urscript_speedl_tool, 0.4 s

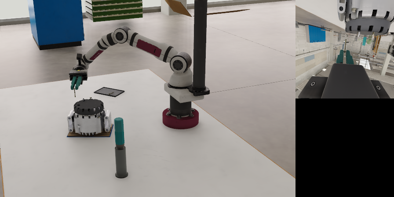R -339 599 1700, 0 14 -99, 100 0 0, 8. Camera 1561, -1 36 93, 100 2 0

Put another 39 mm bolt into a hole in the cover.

speedl(in_tool([0.029, 0.007, 0.036, -0.03, -0.10, -0.02]), a=5)
rq_move(255)
